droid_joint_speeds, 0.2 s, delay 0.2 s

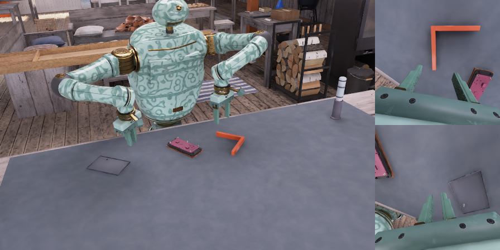R joints 95 73 -83 114 -121 113 -22, 434 -347 853, -15 9 -99, 43 -89 -14, 17. L joints 117 20 -107 103 -107 90 73, 485 53 864, -1 0 -100, 34 -94 0, 68. Torso joints 206. Base. Camera 1531 -666 1503, -78 41 -47, 49 87 -5

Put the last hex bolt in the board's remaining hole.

[-0.37, 0.62, 0.01, 0.20, -0.02, -0.68, 1.20, 0.84, 0.00, 0.00, 0.00, 0.00, 0.00, 0.00, 0.00, 0.38, 0.000, 0.000, 0.000, 0.00]
